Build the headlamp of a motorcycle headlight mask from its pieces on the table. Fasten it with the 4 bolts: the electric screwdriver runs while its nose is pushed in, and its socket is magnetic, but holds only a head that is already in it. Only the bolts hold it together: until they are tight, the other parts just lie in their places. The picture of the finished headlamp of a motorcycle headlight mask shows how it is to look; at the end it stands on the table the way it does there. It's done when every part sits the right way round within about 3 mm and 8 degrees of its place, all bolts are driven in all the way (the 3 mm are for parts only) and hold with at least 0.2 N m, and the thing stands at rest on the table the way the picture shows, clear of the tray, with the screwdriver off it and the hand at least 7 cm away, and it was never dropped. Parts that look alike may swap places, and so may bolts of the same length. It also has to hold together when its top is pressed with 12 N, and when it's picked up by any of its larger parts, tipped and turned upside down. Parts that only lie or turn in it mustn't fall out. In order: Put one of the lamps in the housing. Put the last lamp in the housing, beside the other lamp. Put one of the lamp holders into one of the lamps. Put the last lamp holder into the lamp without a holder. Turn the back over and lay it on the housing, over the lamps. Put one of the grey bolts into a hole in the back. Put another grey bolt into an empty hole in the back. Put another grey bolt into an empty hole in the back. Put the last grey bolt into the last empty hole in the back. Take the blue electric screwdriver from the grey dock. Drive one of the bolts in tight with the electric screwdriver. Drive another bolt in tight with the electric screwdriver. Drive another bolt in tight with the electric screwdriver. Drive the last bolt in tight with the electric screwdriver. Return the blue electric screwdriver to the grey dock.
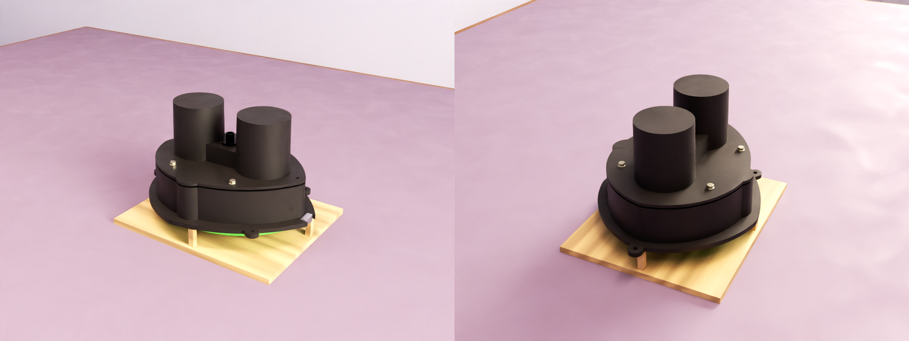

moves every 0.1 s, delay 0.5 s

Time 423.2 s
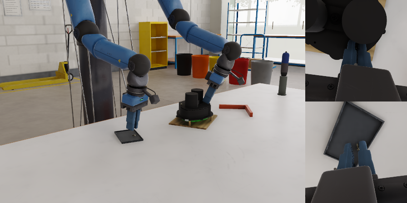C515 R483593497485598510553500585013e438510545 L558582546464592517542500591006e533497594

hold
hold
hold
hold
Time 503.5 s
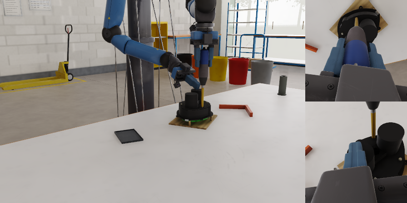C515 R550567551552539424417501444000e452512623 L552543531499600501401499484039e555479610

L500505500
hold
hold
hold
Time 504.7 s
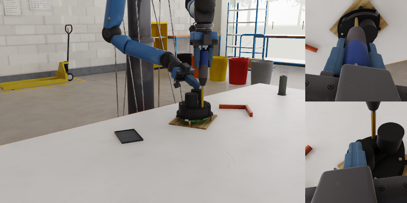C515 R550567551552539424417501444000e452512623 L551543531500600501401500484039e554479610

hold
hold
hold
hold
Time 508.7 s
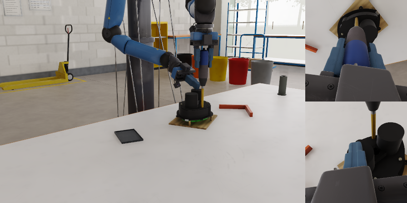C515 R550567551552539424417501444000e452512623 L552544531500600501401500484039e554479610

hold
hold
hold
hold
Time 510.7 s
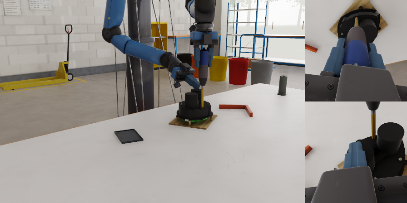C515 R550567551552539424417501444000e452512623 L552543531500600501401500484039e554479610

L508478529492500500500
L506485533488500500500
L504487537485500500500
L499486540484500500500
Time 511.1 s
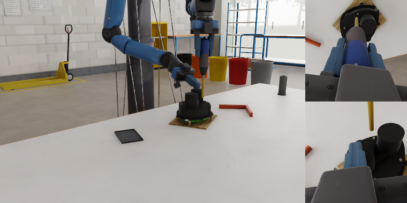C515 R551567550552539424417502444000e452512623 L553531534500600501401500484039e555482612

L492485540485500501500
L482488534489500502500
L470496524495500503500
L464505507502500503500
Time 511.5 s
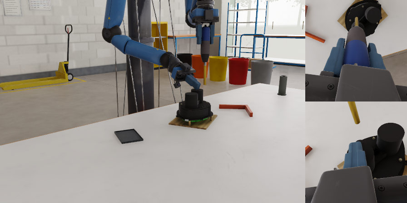C515 R551567550552539424417502444000e452512623 L555522548500599486401497484039e556495626

L468514484509500501500
L476518467514500500500
L484517460516500499500
L489514460516501498500
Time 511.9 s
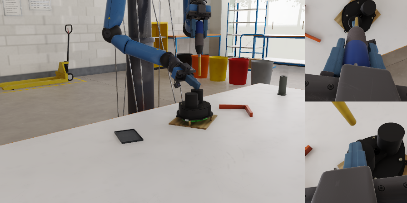C515 R551567551552539424417501444000e452512623 L550516564498594467401492485039e555507647

L492512464514501498500
L493512471510500498500
L494514479505500499500
L495514486
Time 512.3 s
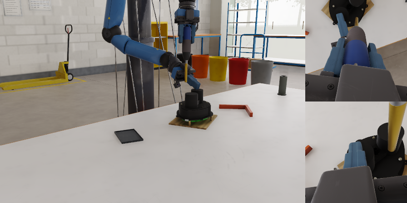C515 R550567551552539424417502444000e452512623 L537523556497598482402494484039e550504640

L497510492
L499505496
hold
L501500499
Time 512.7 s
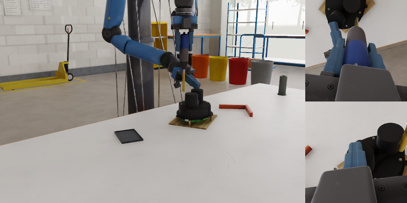C515 R551567550552539424417502444000e452512623 L533530542500600502401500484039e546489620

hold
hold
hold
hold
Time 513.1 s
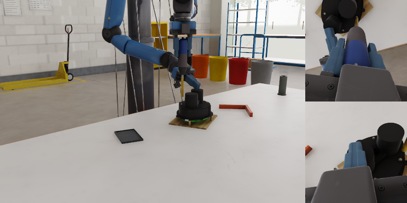C515 R551567551552539424417502444000e452512623 L532534539500600502401500484039e545485616

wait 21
L500501500
L500505501
L499510502
L499512503
L499511502
L499508500
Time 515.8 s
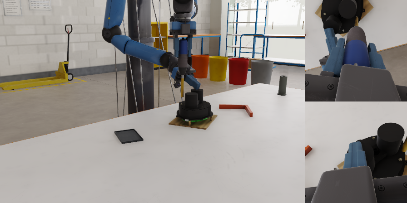C515 R551567551552539424417502444000e452512623 L532534539500600502401500484039e546485616

L500505500
L500503499
hold
L500500498
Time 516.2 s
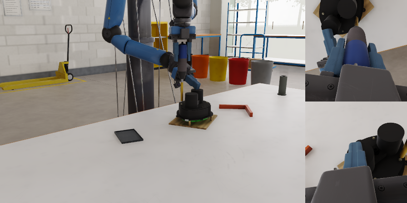C515 R551567551552539424417502444000e452512623 L532539540500600502401500484039e546486618

L501500499
hold
L500501500
L500502499
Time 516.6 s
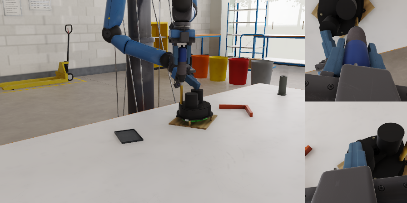C515 R551567551552539424417502444000e452512623 L532541540500600502401500484039e545487618

L500504499
L501506499
L501505499
L501505499
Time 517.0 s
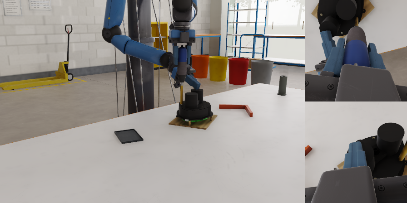C515 R551567551552539424417502444000e452512623 L532541540500600502401500484039e546487618

L501505499
hold
hold
hold
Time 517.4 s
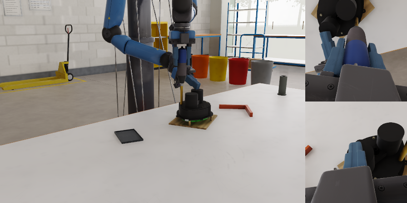C515 R550567551552539424417502444000e452512623 L532542540500600502401500484039e545486618

hold
L500504500
hold
hold
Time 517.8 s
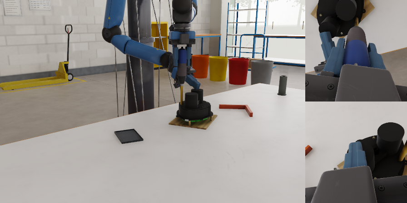C515 R550567551552539424417501444000e452512623 L532543540500600502401500484039e546486618

L501504499
hold
L501505499
hold
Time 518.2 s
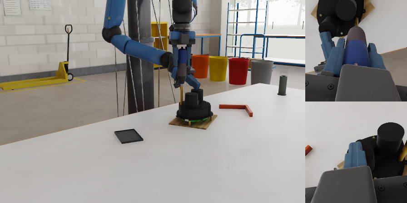C515 R550567551552539424417501444000e452512623 L532543540500600502401500484039e545487618

hold
hold
hold
hold
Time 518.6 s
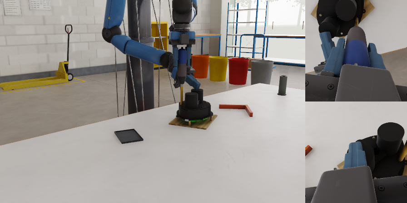C515 R550567551552539424417501444000e452512623 L532543540500600502401500484039e545487618

L500505499
hold
hold
hold
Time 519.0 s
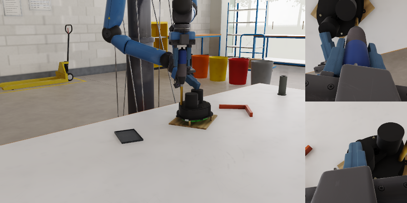C515 R550567551552539424417501444000e452512623 L532543540500600502401500484039e546486618

L501505499
hold
hold
hold
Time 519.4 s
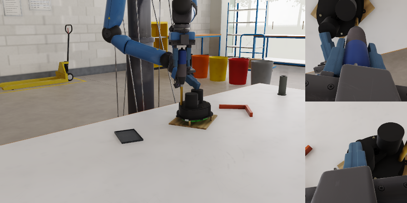C515 R550567551552539424417501444000e452512623 L532543540500600502401500484039e545486618

hold
hold
L500505499
hold
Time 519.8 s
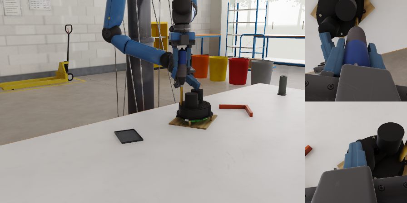C515 R550567551552539424417501444000e452512623 L532544540500600502401500484039e545486617

hold
hold
hold
hold
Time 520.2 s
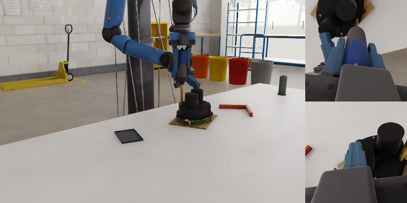C515 R550567551552539424417501444000e452512623 L532544540500600502401500484039e545486618

hold
hold
hold
hold
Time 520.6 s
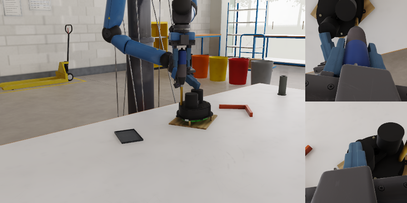C515 R550567551552539424417501444000e452512623 L532544540500600502401501484039e545486617

hold
hold
hold
hold
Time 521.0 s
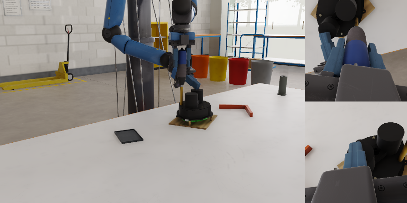C515 R550567551552539424417501444000e452512623 L532544540500600502401501484039e545486617

hold
hold
hold
hold
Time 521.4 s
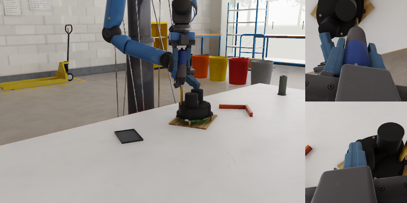C515 R550567551552539424417501444000e452512623 L532544540500600502401501484039e545486617

hold
hold
hold
hold
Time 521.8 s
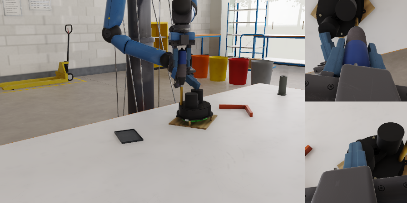C515 R550567551552539424417501444000e452512623 L532544540500600502401501484039e545486617

hold
hold
hold
hold
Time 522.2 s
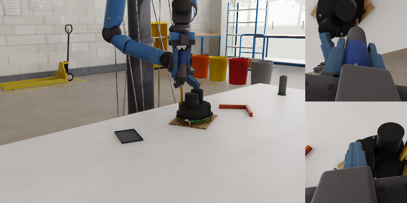C515 R550567551552539424417501444000e452512623 L532544540500600502401501484039e545486617

hold
hold
hold
hold
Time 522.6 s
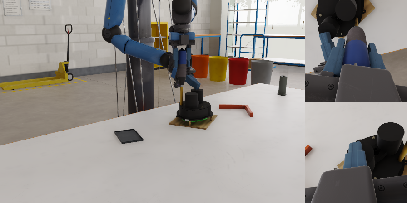C515 R550567551552539424417501444000e452512623 L532544540500600502401501484039e545486617

hold
hold
hold
hold
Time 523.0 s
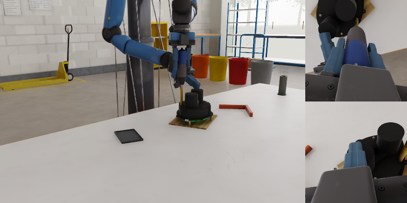C515 R550567551552539424417501444000e452512623 L532544540500600502401501484039e545486617

hold
hold
hold
hold
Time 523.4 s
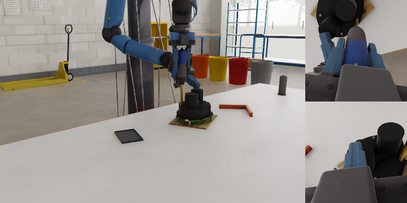C515 R550567551552539424417501444000e452512623 L532544540500600502401501484039e545486617

hold
hold
hold
hold
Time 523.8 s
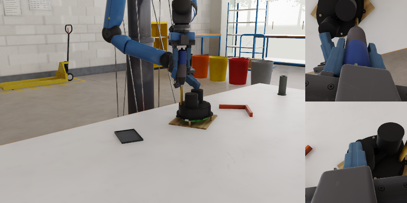C515 R550567551552539424417501444000e452512623 L532544540500600502401501484039e545486617

hold
hold
hold
hold
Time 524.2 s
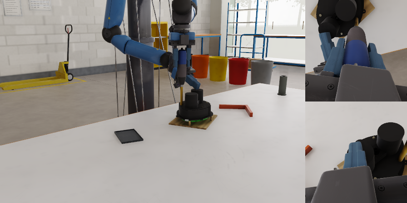C515 R550567551552539424417501444000e452512623 L532544540500600502401501484039e545486617

hold
hold
hold
hold
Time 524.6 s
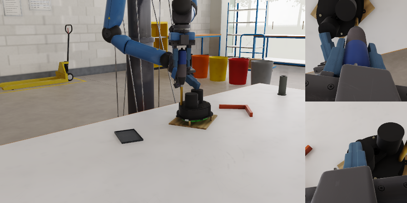C515 R550567551552539424417501444000e452512623 L532544540500600502401501484039e545486617

hold
hold
hold
hold
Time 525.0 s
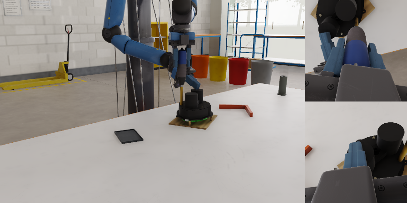C515 R550567551552539424417501444000e452512623 L532544540500600502401501484039e545486617

hold
hold
hold
hold
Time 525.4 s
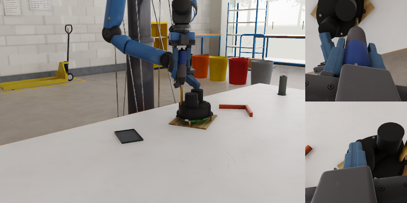C515 R550567551552539424417501444000e452512623 L532544540500600502401501484039e545486617

hold
hold
hold
hold
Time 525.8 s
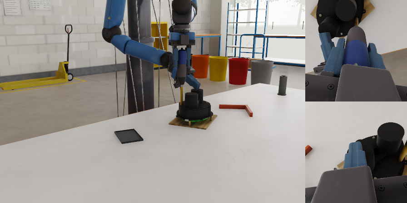C515 R550567551552539424417501444000e452512623 L532544540500600502401501484039e545486617

hold
hold
hold
hold
